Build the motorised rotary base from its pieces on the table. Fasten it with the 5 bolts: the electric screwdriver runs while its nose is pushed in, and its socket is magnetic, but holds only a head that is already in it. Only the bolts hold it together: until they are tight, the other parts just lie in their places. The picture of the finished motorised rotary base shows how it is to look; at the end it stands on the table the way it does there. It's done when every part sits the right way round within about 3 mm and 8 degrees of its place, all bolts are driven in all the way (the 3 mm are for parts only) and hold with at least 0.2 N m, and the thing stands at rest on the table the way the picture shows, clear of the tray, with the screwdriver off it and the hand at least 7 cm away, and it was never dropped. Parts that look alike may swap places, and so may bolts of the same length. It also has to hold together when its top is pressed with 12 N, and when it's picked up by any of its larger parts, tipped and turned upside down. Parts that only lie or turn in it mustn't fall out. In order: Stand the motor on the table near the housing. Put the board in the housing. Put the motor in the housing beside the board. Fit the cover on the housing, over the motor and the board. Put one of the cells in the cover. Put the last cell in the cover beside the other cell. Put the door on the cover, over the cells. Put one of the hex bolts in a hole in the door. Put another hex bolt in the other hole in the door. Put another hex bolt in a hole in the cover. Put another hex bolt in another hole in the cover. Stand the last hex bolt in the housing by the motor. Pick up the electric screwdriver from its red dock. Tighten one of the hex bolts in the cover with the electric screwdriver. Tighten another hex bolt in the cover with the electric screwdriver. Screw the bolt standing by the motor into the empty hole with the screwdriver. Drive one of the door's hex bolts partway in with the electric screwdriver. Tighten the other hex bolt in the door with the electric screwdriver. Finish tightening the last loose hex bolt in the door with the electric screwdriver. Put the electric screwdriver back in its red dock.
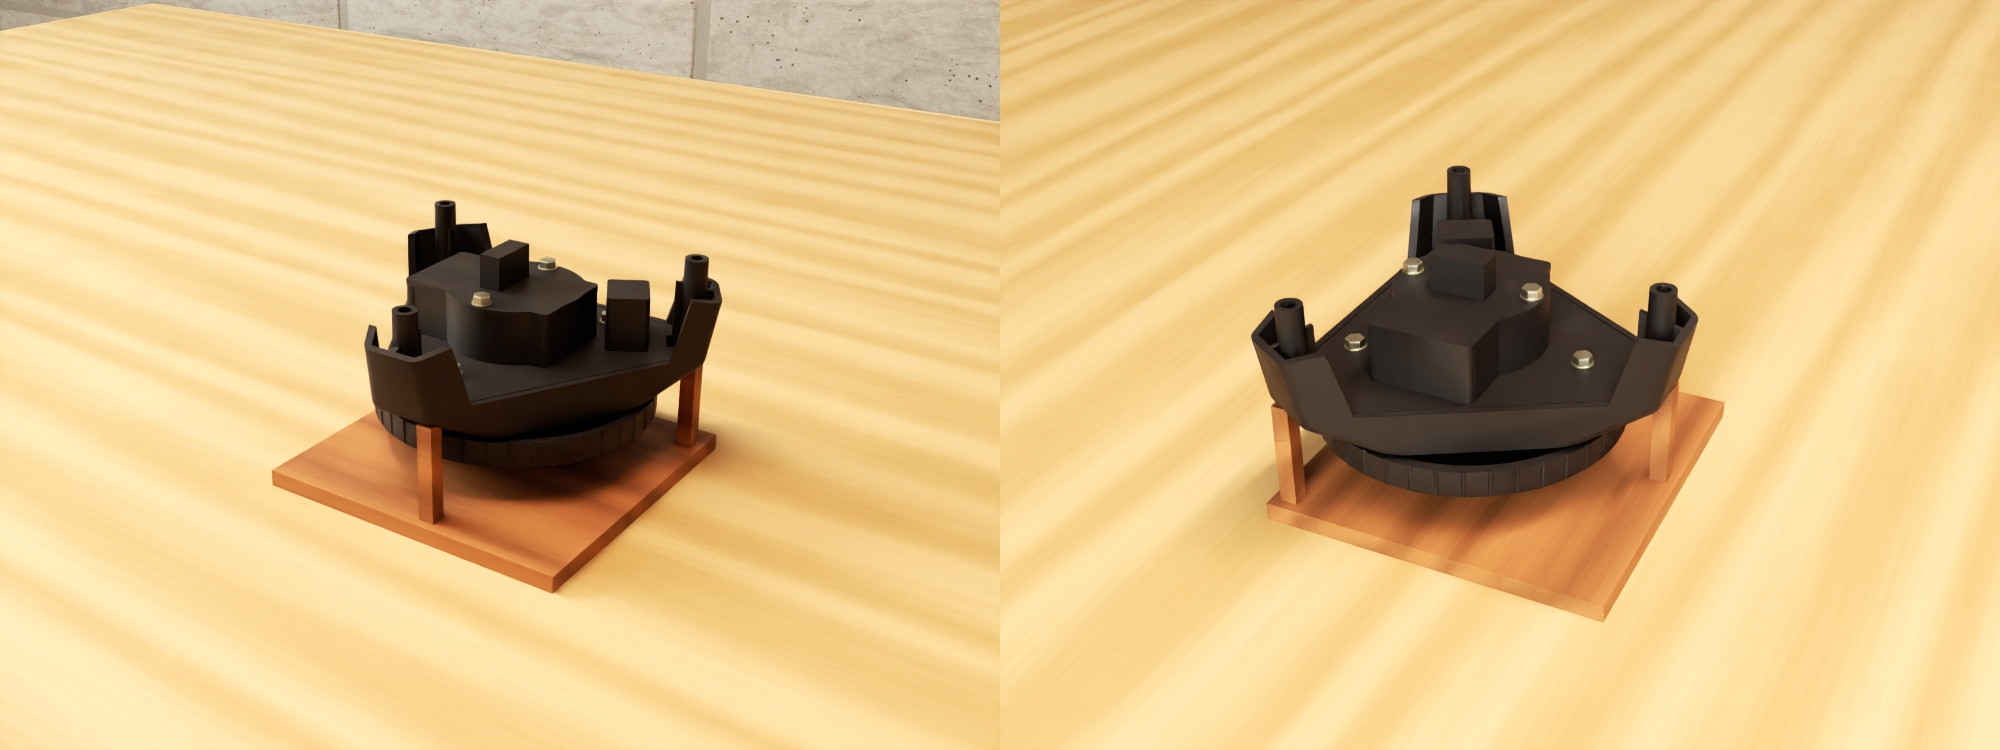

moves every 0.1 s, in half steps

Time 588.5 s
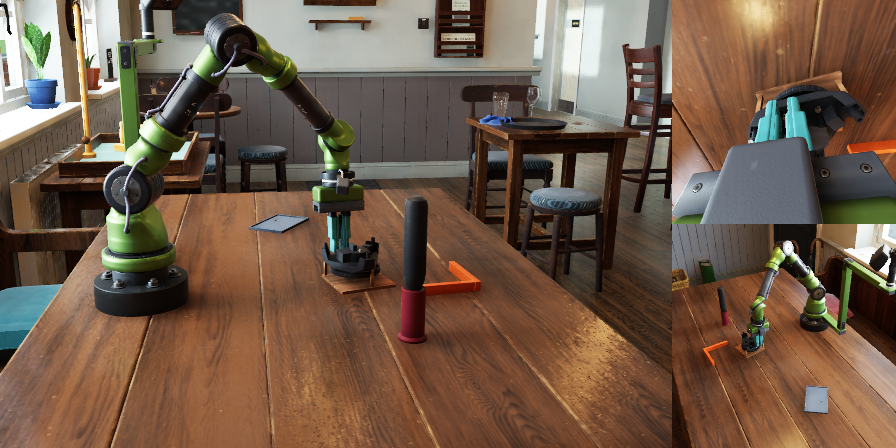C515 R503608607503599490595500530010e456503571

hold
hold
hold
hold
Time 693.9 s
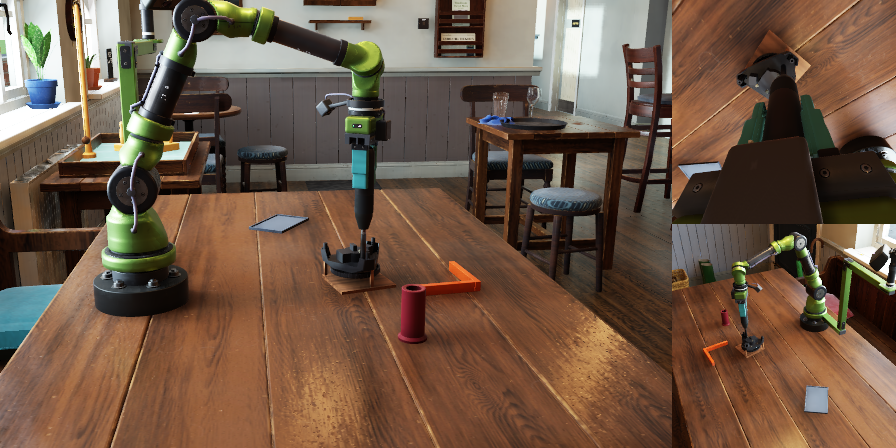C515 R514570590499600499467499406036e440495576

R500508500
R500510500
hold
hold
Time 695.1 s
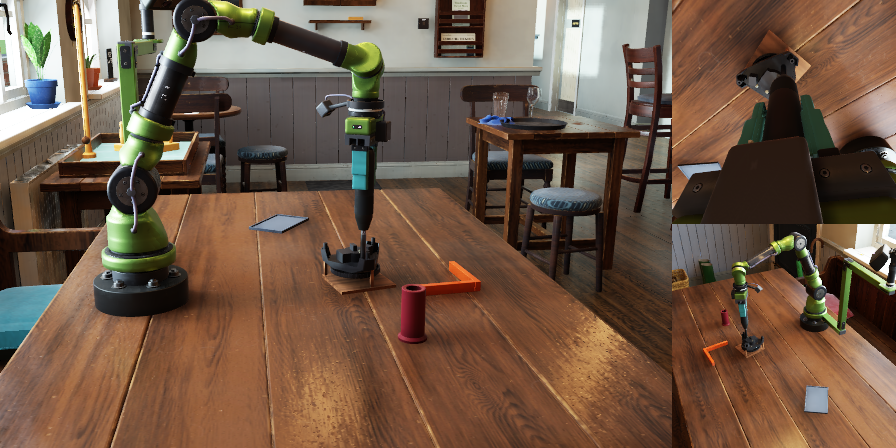C515 R514571590499600499467499406036e440495576

R500512500
hold
hold
hold
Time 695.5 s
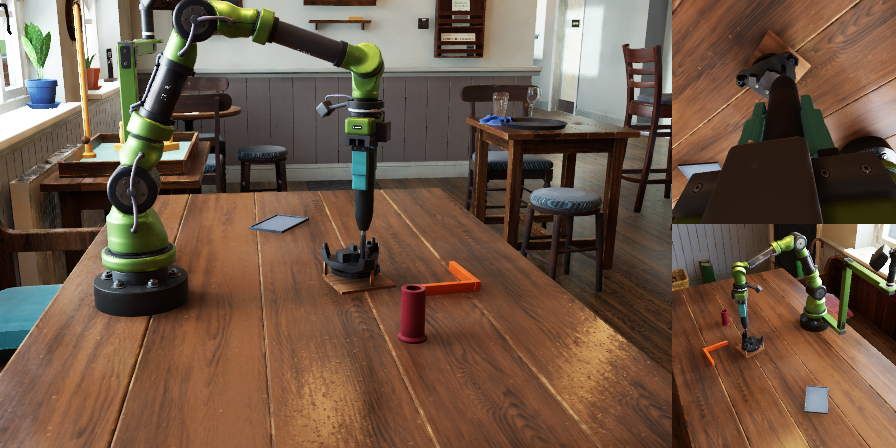C515 R514571590499600500467499406036e440495576

hold
hold
hold
hold
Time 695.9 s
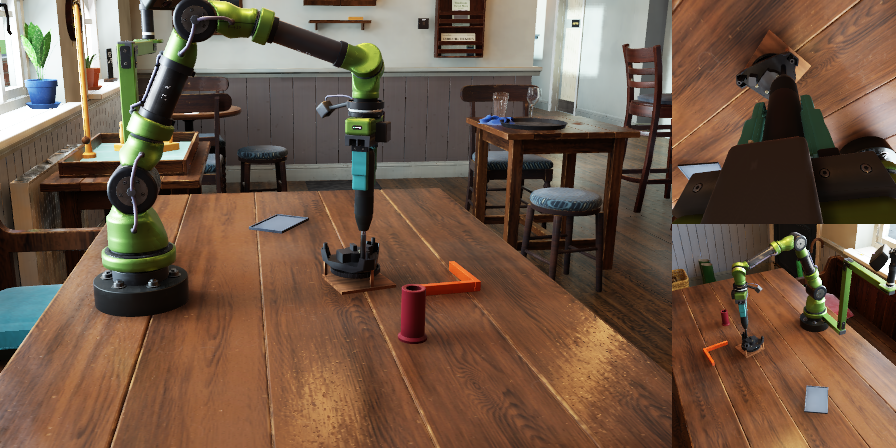C515 R514571590499600500467499406036e440495576

hold
hold
hold
R500510500
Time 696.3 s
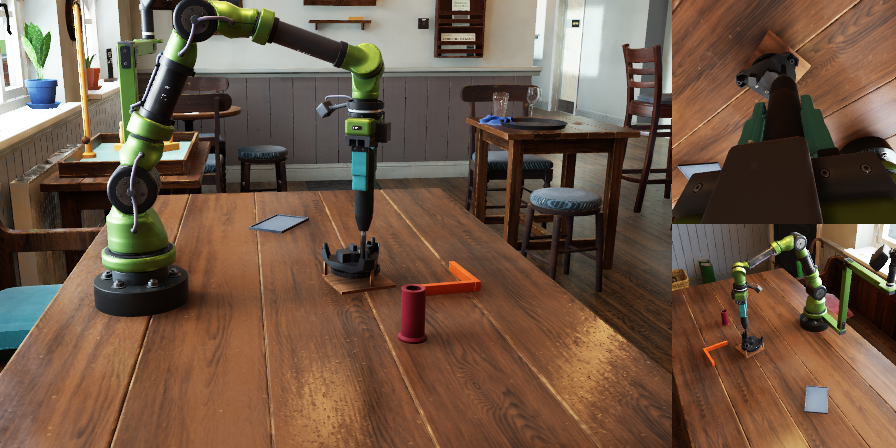C515 R514571590499600500467499406036e440495576

hold
R501512502
hold
R500510500
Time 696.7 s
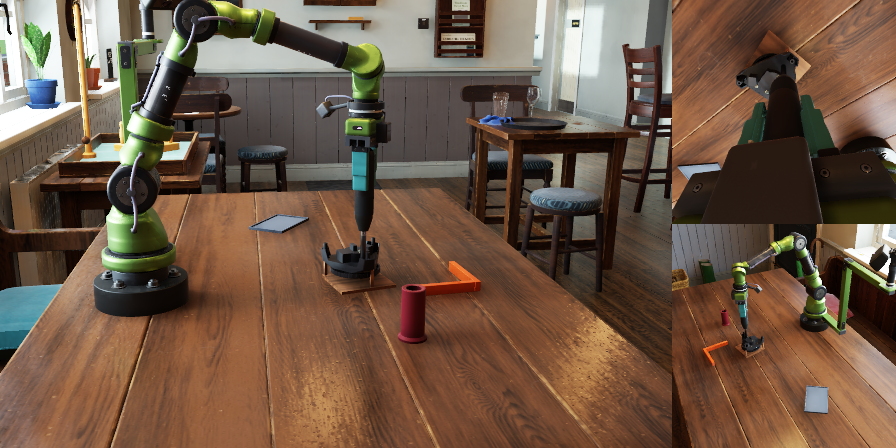C515 R514571590499600499467499406036e441495576

hold
hold
hold
hold
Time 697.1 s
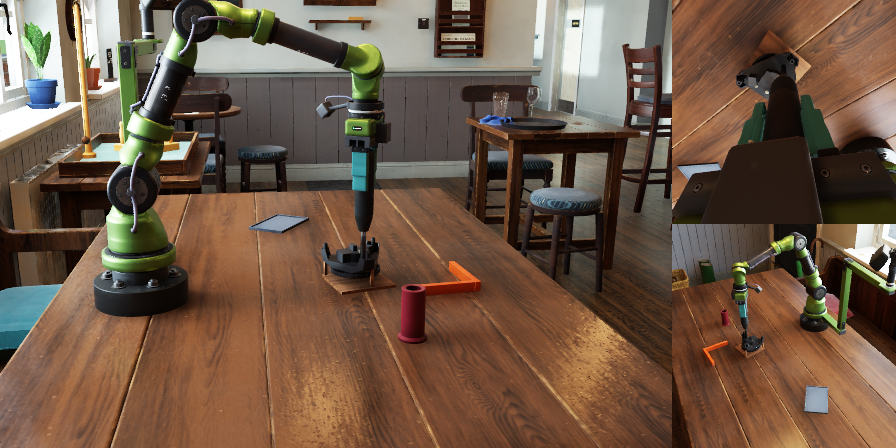C515 R514571590499600500467499406036e440495576

R500510500
hold
hold
hold
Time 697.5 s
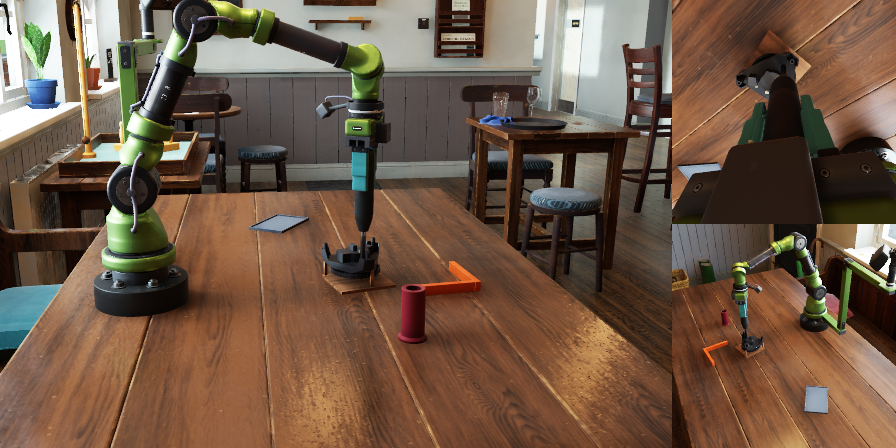C515 R514571590499600500467499406036e440495576

hold
hold
hold
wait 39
R500510500500500497500
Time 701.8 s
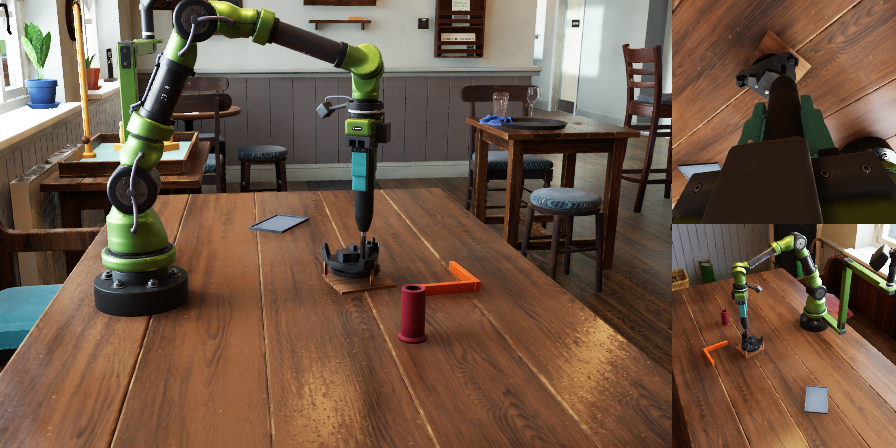C515 R514571590499600500467499406036e440495576

R496508498501500494500
R492508496504500492500
R489506496503500490500
R488504497504500489500
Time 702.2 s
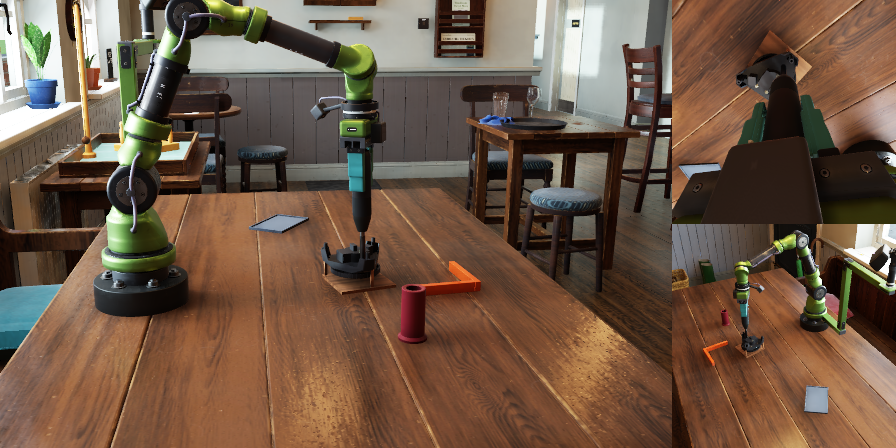C515 R512571589504600501467502406036e436493575

R486506495504500489500
R486506495504500489500
R486506495504498489500
R485506494504498489500
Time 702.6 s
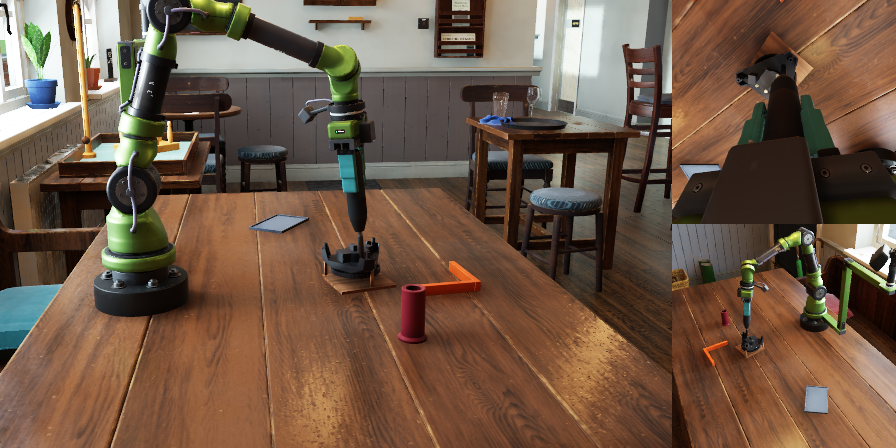C515 R509571588512599504468508406036e429491573

R485508494504500489500
R485508494504500489500
R486508495504500489500
R486508495504500489500
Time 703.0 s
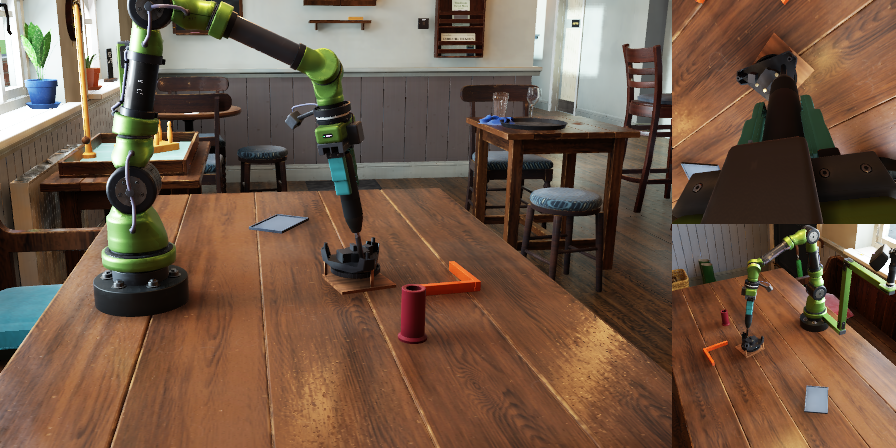C515 R506572587520598507469514406036e422490572

R486508495504500489500
R486508495504500489500
R485508494504500489500
R487508493504502489500
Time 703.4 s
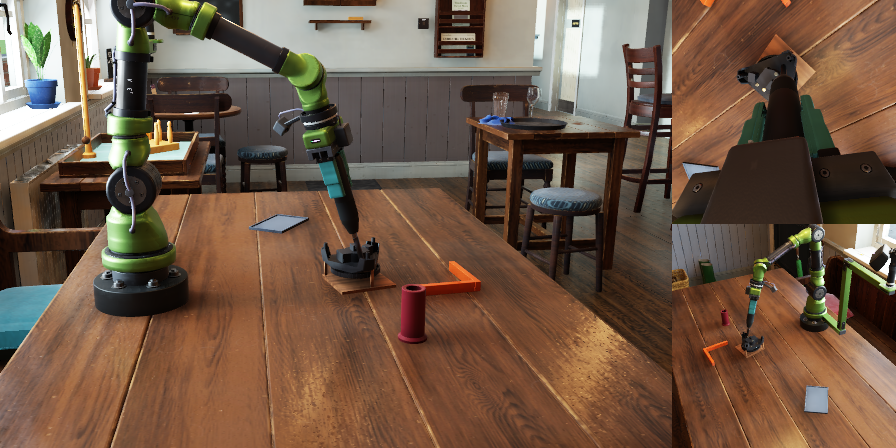C515 R503573586528595510471519406036e415489571

R488510494505502491500
R488510494504500489500
R486508495504500489500
R488506494504502492500
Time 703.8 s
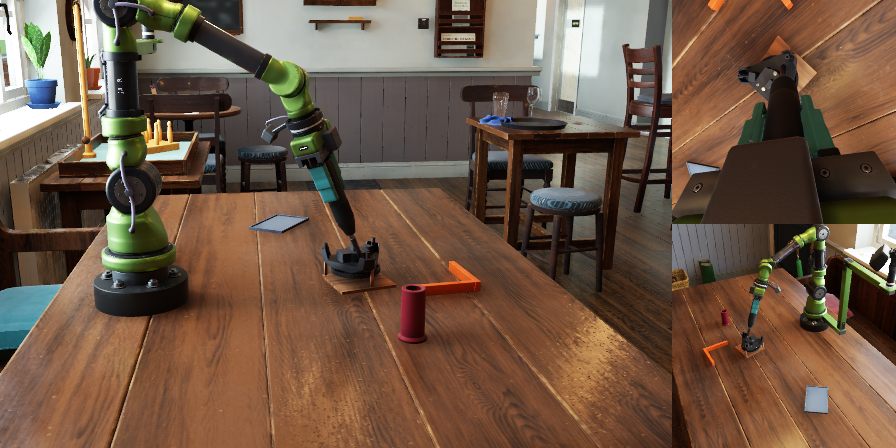C515 R500574584536592514472525407036e409489570

R490504497502502493500
R494494499
R501482502
R508470501500500503500
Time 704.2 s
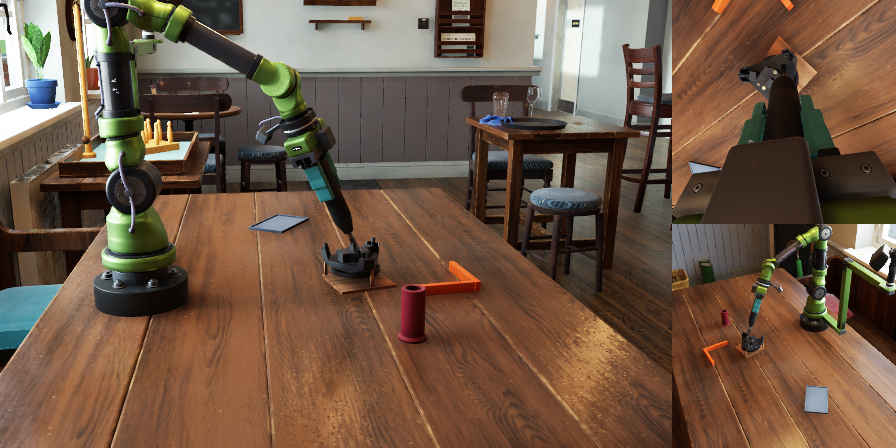C515 R499573584539591514472527408036e406489570

R510460503498500507500
R509452505498500507500
R509442505498500504500
R518442517494498512500
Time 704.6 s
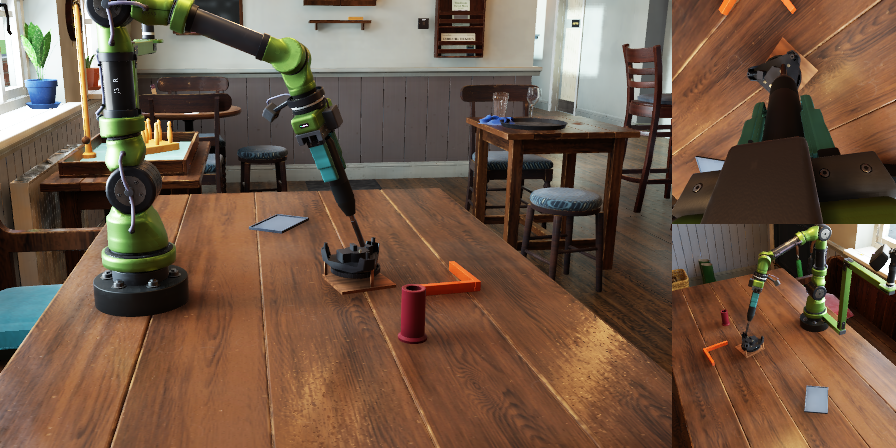C515 R501562585534593513470524407036e407489570

R535452536488498527500
R547470545485500537500
R550488545486500538500
R541496537490500530500
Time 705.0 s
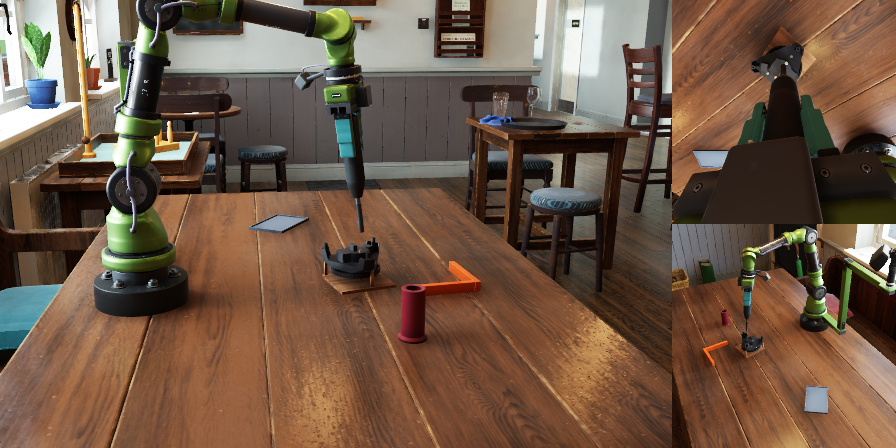C515 R509556594509600503468505406036e430491574

R525496523495502516500
R513496513498502507500
R505496504498500501500
hold
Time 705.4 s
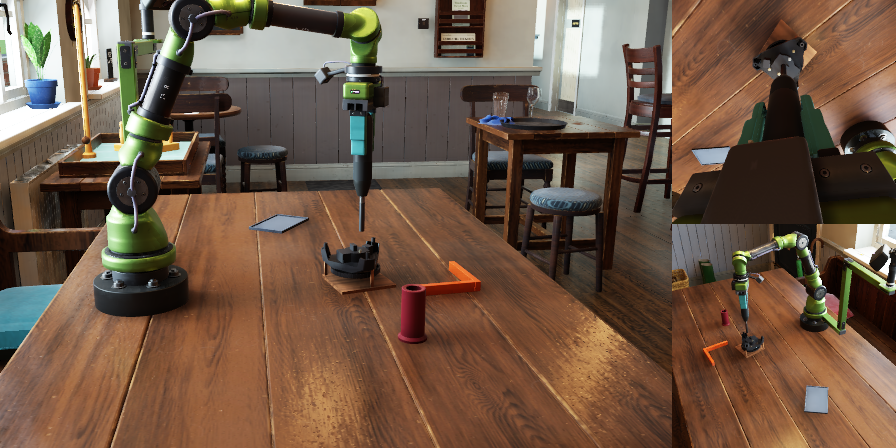C515 R513556597500600500467500406036e439494576

hold
hold
R500498500
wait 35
R499502496501500502500
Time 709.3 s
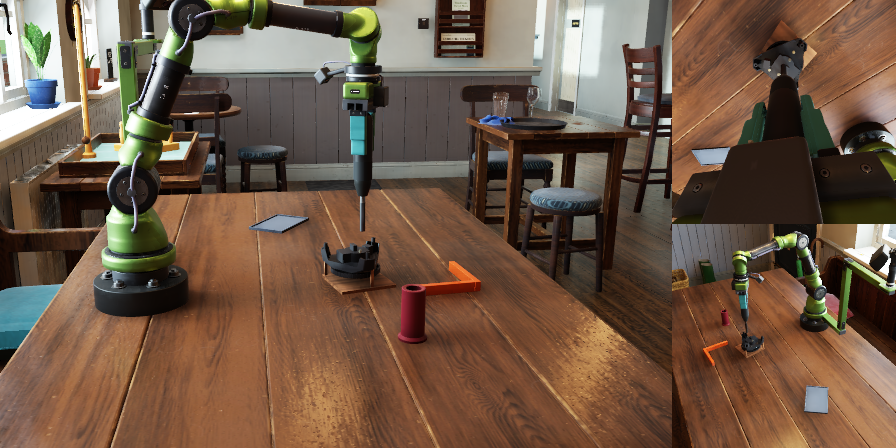C515 R513556597500600500467500406036e438494576

R499510486507500502500
R499520473512500503500
R500528464516500505500
R502528463516500505500
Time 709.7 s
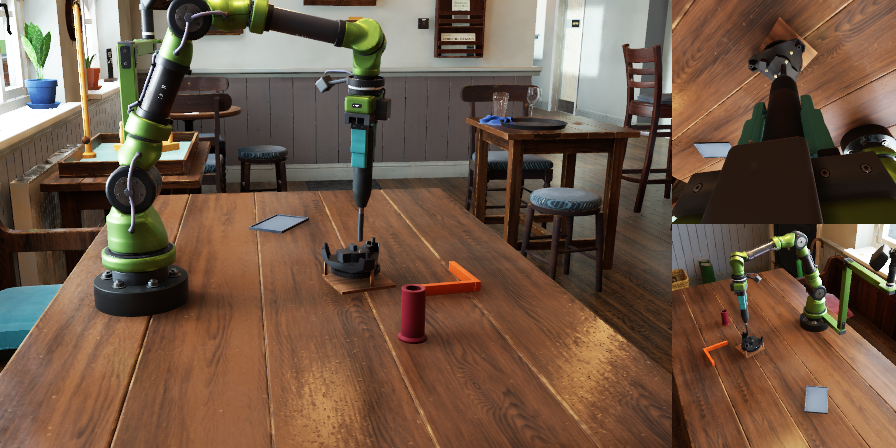C515 R513561590497599510467508406036e438494574

R504520469515500503500
R504510479510500503500
R503502490504500502500
hold
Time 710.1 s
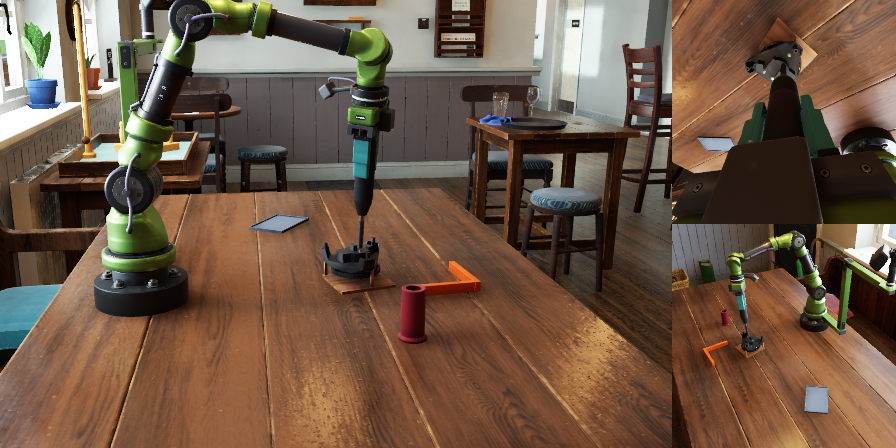C515 R514563587496599516466514407036e440494571

R500498500
hold
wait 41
R500500500
R501504502
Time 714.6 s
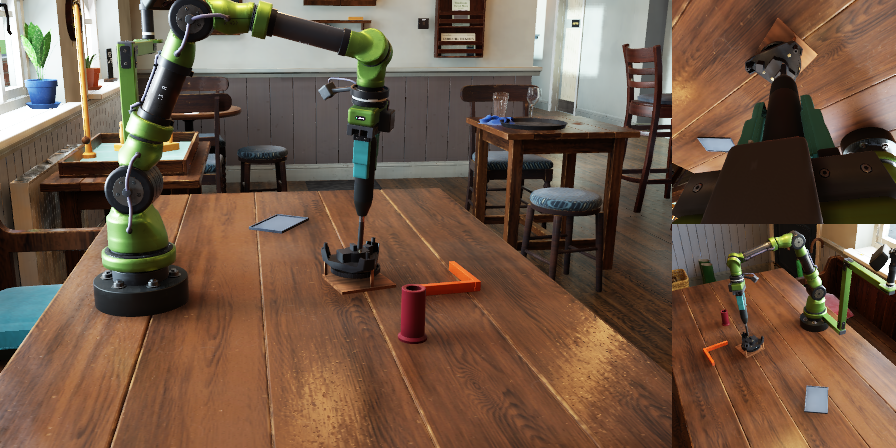C515 R514564587496599516466514407036e440494571

R501504502
R501504502
hold
R500502503
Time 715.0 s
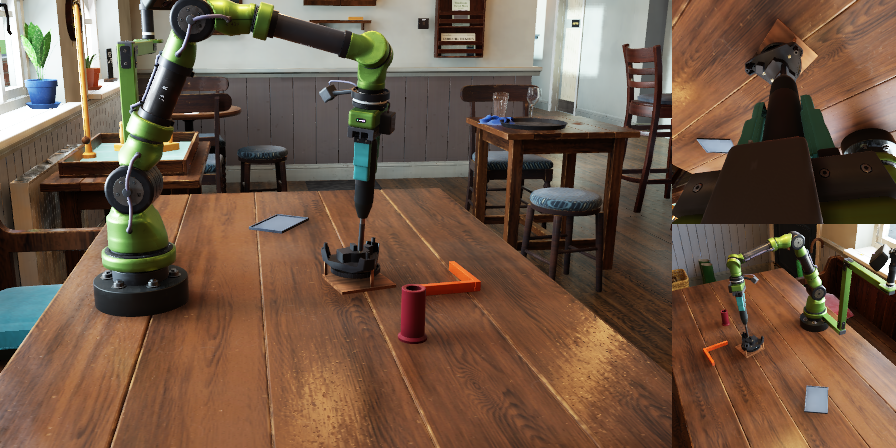C515 R514565587496599516466513407036e441495571

R496500505500500500500
R497500510497500500500
R497500512494500499500
R497498512490500497500
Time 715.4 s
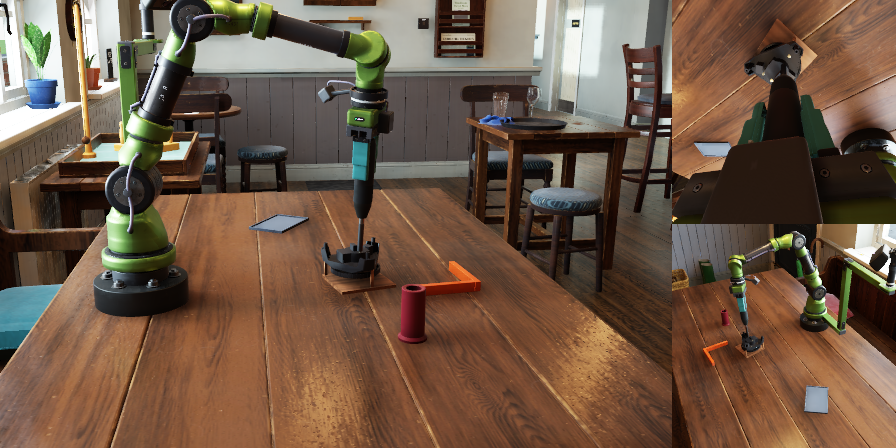C515 R513565589496599511466510406036e440494572

R497498515492500496500
R497498515492500496500
R497498515492500496500
R498498514492500496500
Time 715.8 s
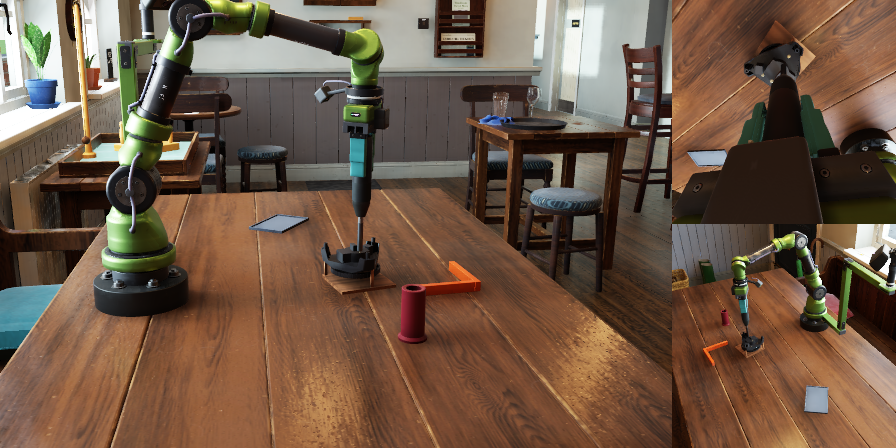C515 R513565592499600504467503406036e439494574

R497498512493500498500
R497500510495500496500
R499500506498500497500
hold
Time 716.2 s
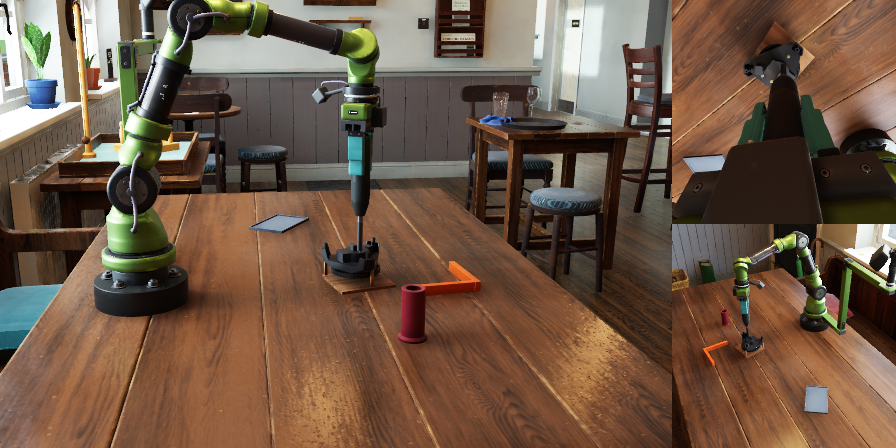C515 R512565594500600499467499406036e438494575

hold
hold
hold
hold
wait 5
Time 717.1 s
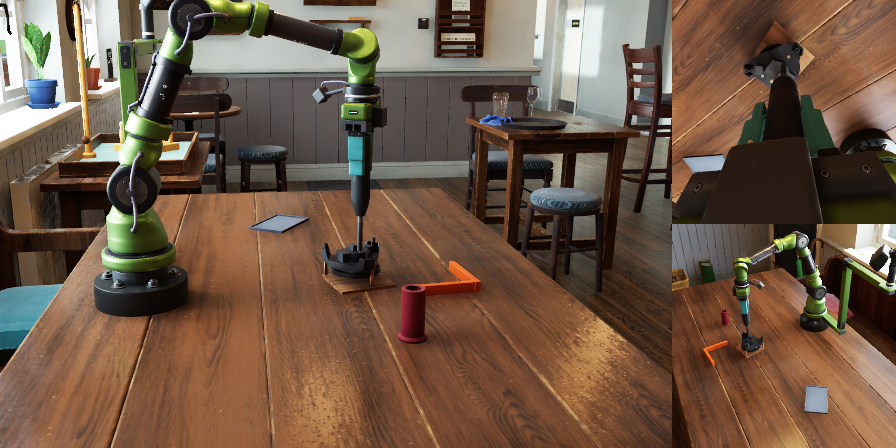C515 R512565594500600500467499406036e438494575

hold
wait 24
R500502500
R500506500
R500508500
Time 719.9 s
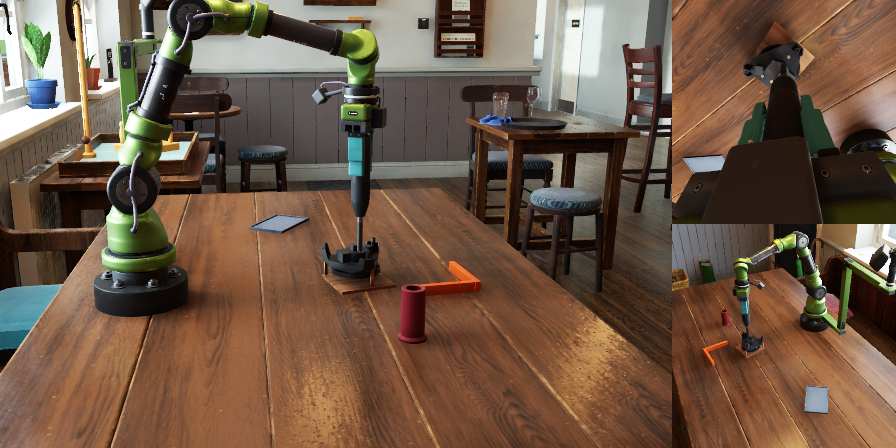C515 R512565594500600500467500406036e438494575

R501508502500500500500
R501508502
R500510500
hold
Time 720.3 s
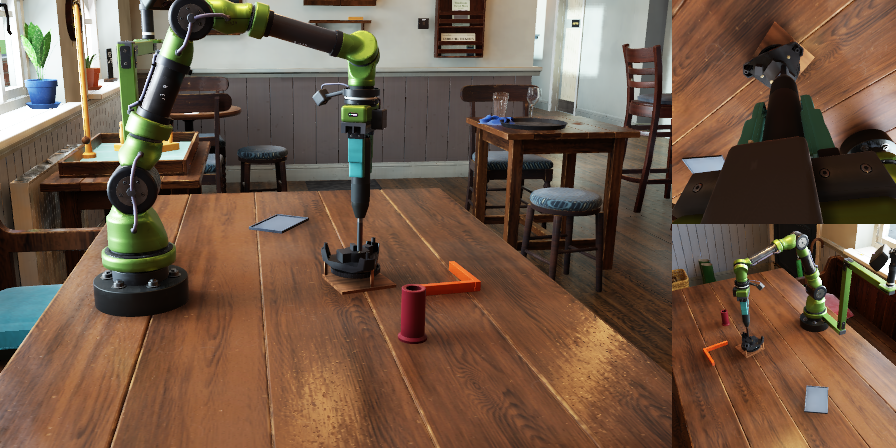C515 R512566594500600499467499406036e438494576

hold
hold
hold
hold
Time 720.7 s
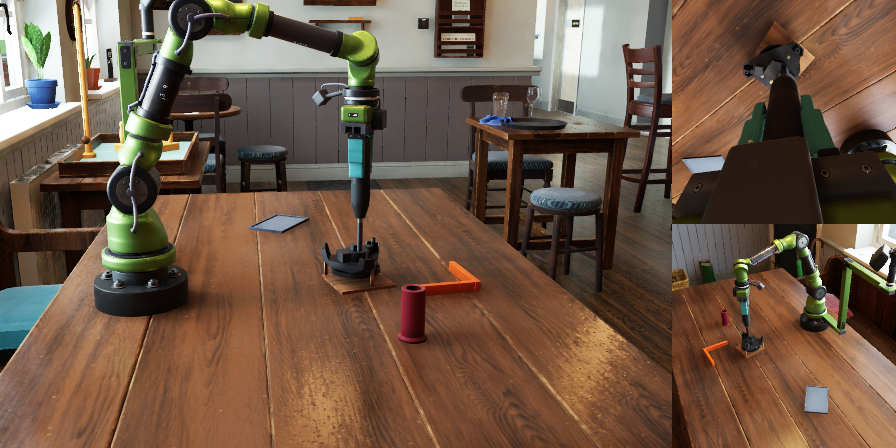C515 R512566594500600499467499406036e438494575

hold
R500508500
hold
R500508500
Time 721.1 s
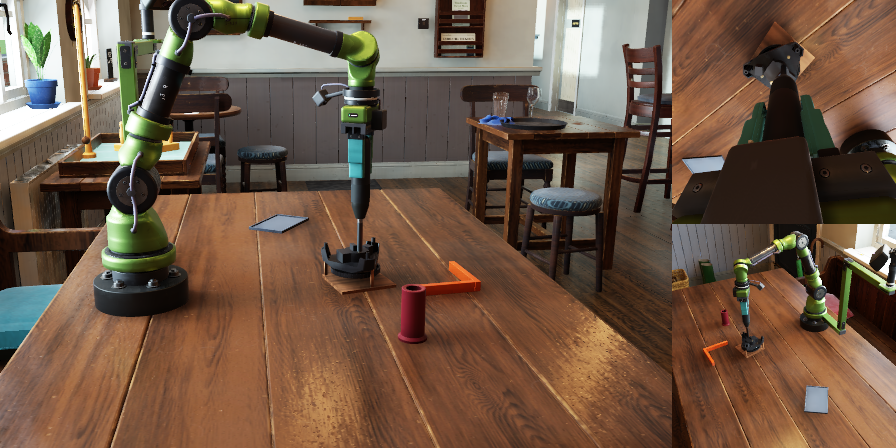C515 R512566594500600499467499406036e438494575

hold
hold
hold
R500506500e499500508
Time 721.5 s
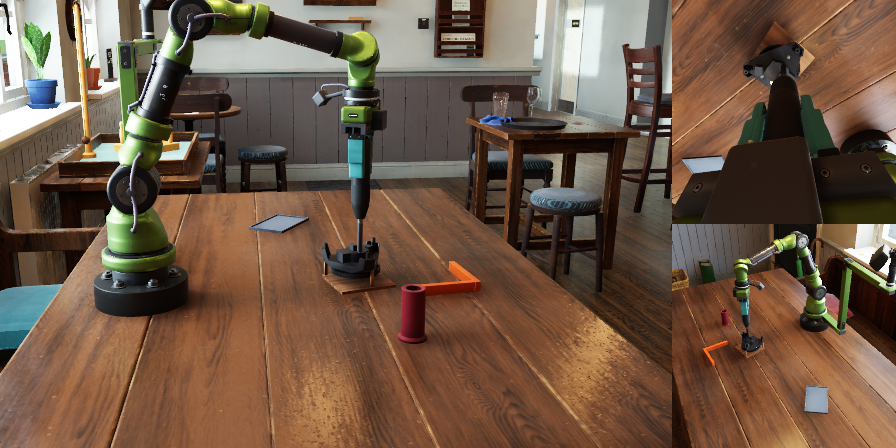C515 R512566594500600500467499406036e438494576

R500500500
R500494500
hold
R500500500
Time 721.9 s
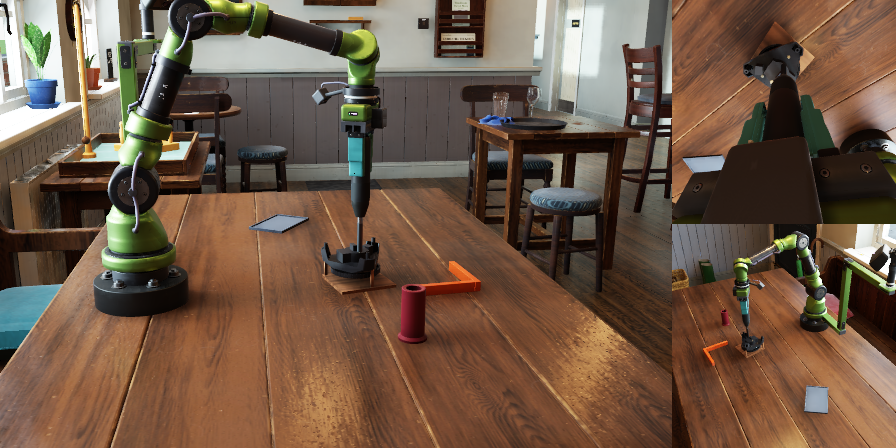C515 R512565594500600500467500406036e438494576

hold
hold
hold
hold
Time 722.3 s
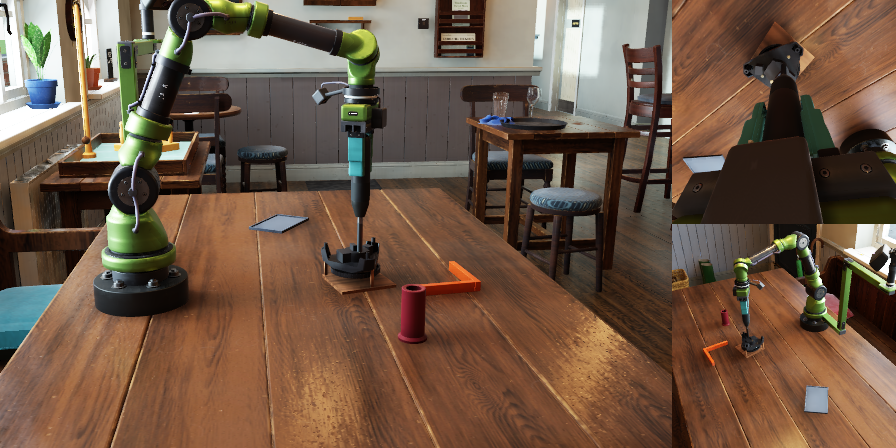C515 R512565594500600500467500406036e438494576

hold
hold
hold
hold
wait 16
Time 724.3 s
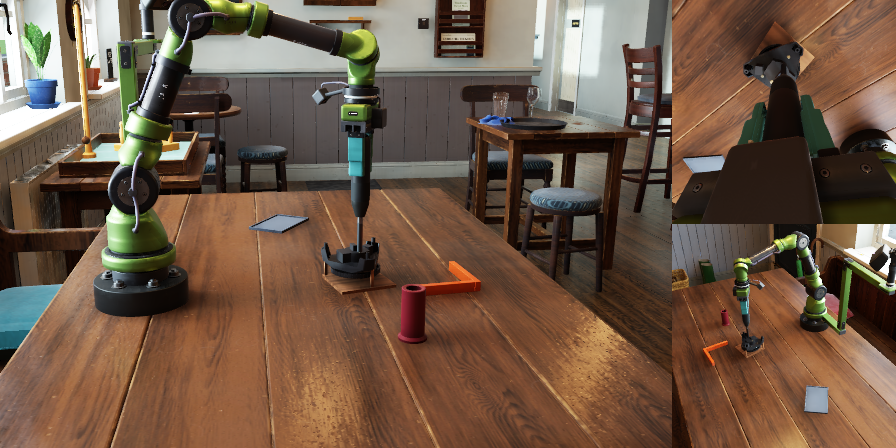C515 R512565594500600500467500406036e438494576

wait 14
R496500498502500496500
R493500498502500493500
R489500496504500492500
R486502495504500489500
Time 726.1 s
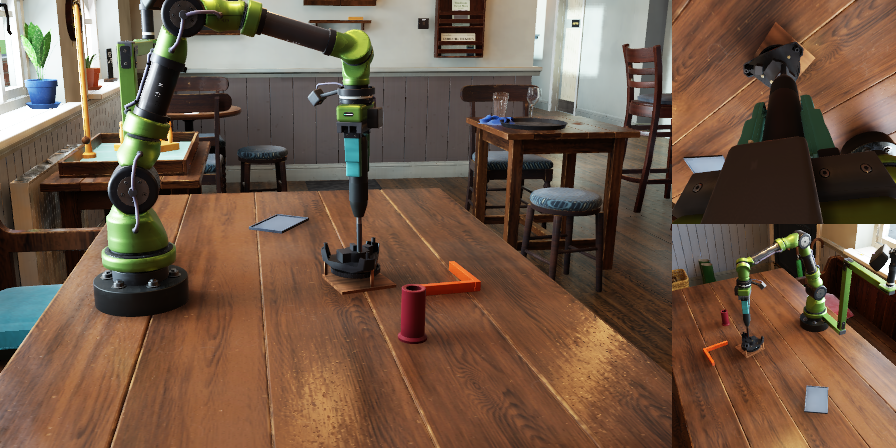C515 R510565593504600501467502406036e434492576

R486502495504500489500
R486502495504500492500
R488502494503498490500
R486504495504498489500
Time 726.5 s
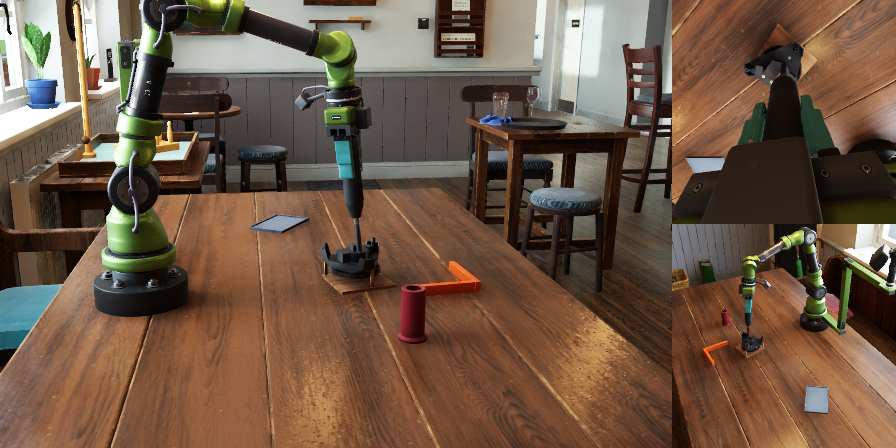C515 R507566592512599504468508406036e427490574

R486504495504500489500
R486504495503500490500
R488504494504500492500
R488504494505500491500
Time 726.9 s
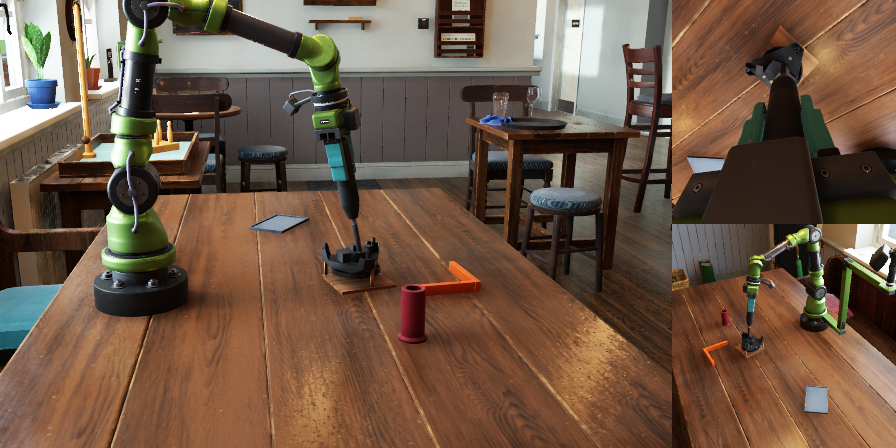C515 R504566591520598507469513406036e420489572

R486506495504500489500
R486506495503500490500
R488506494503500490500
R488506494505500491500
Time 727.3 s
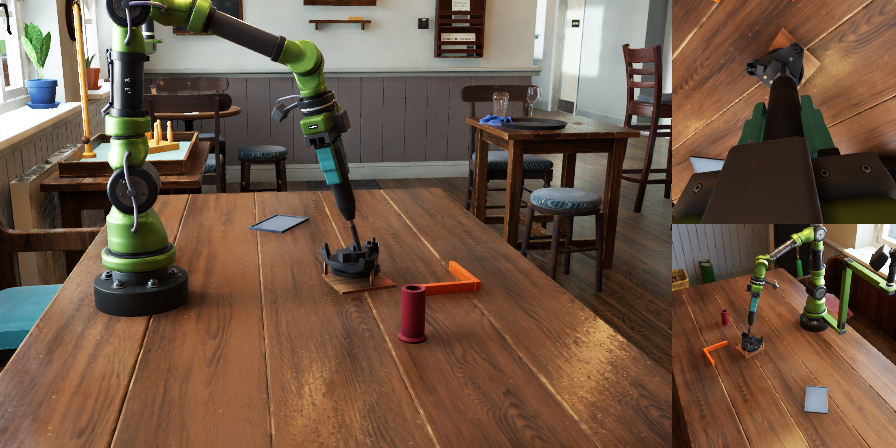C515 R501567590528596510470519407036e413489571

R488506494505500491500
R486508495503500490500
R486508495503500490500
R488506494504500492500
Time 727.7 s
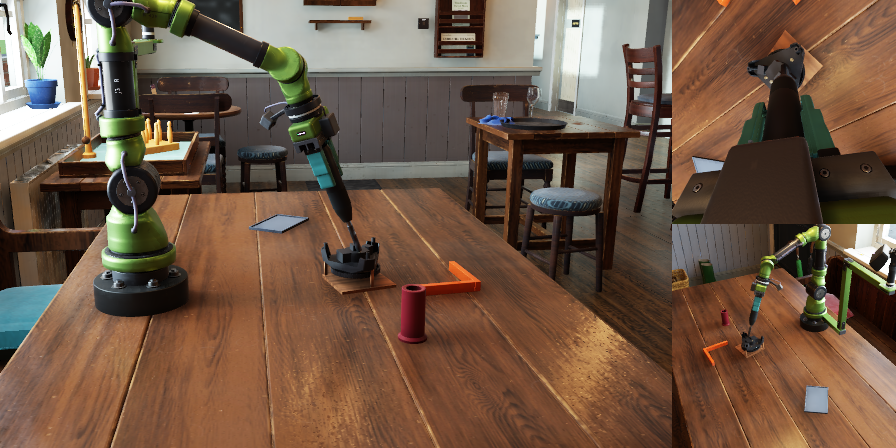C515 R498568589535593513472524407036e406489570

R491506495504502492500
R493500498
R499486498500500500500
R504474502498500504500
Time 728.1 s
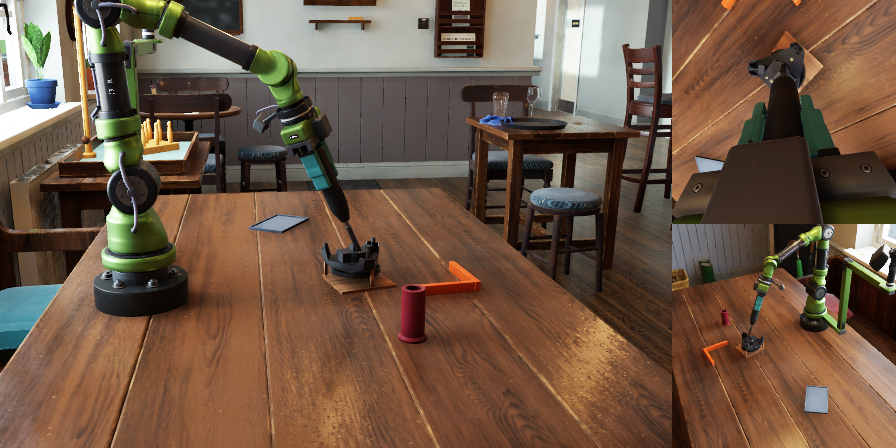C515 R497568588539591515472527408036e403489569

R510464503498500507500
R513458507498500507500
R513454513498500507500
R518456527494498512500
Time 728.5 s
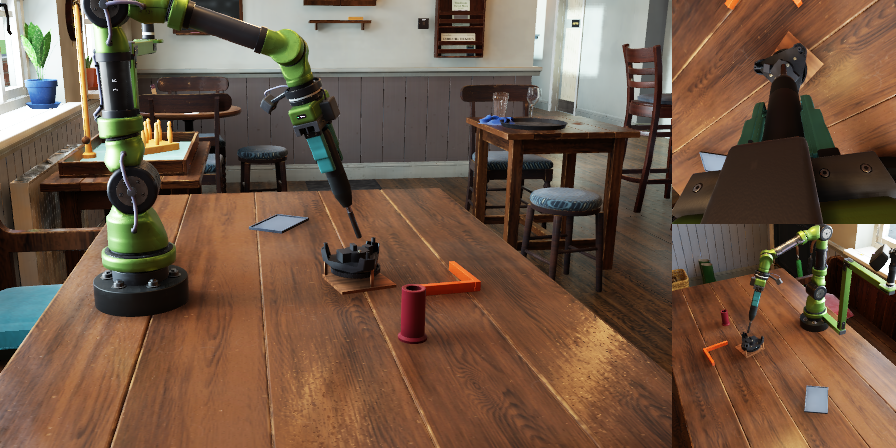C515 R499560590533594513470523407036e406489570

R532468548488498527500
R540484562485500537500
R539494561485500537500
R532496551489500529500
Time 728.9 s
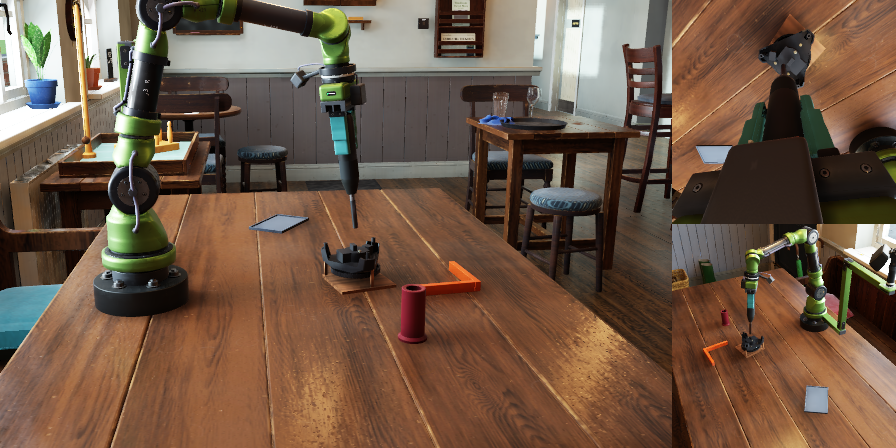C515 R507555601508600502467505406036e429491575

R521496534495502516500
R511496517499502506500
R505498506501500502500
R501498502
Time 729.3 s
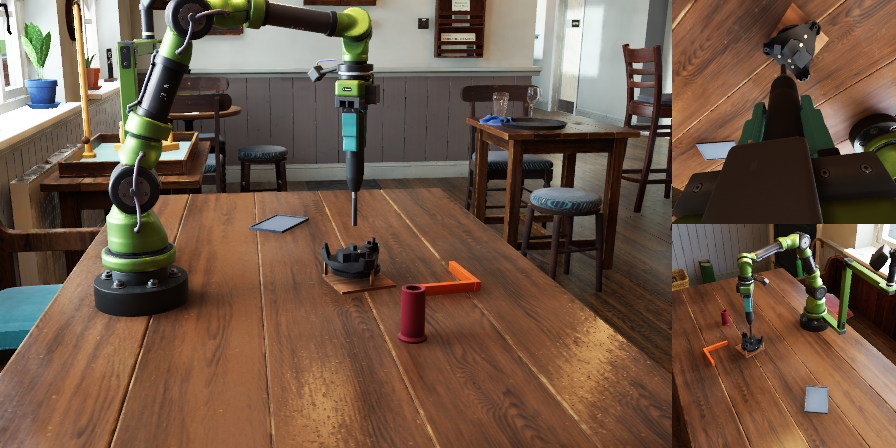C515 R510555606500600500467500406036e437494578

hold
hold
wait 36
R499500498
R497512492
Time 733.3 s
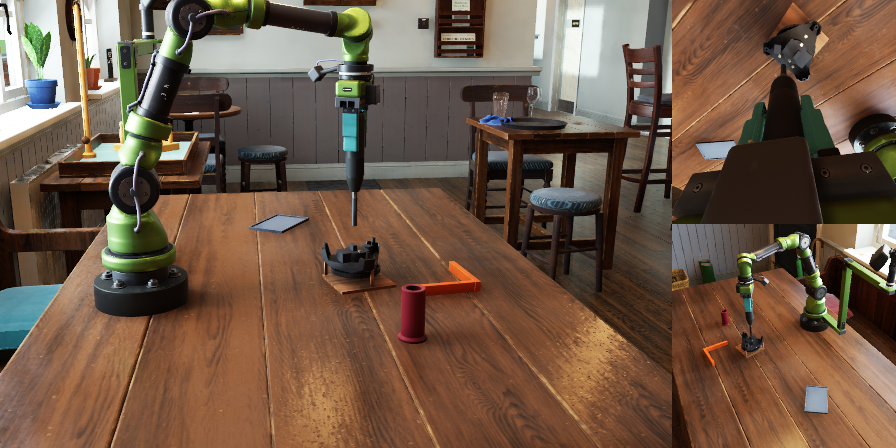C515 R509556606500600500467500406036e437494578

R495526486
R493532485
R496530488
R498516494
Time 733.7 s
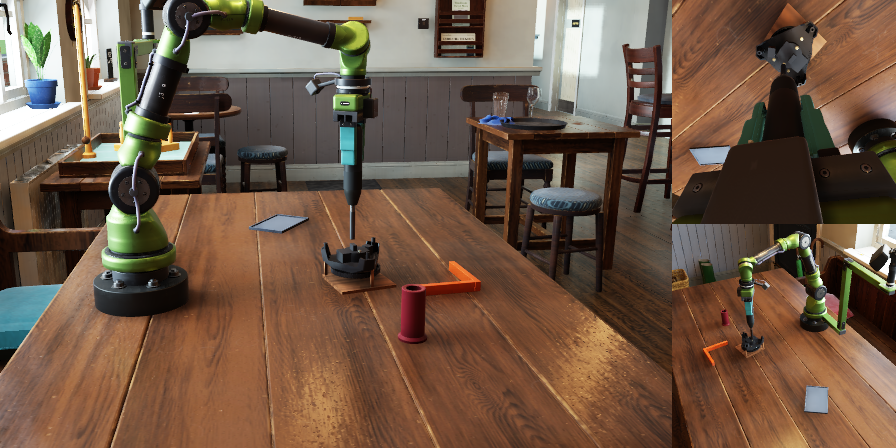C515 R508562603500600500467500406036e436493577

hold
hold
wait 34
R500498500
R500502500
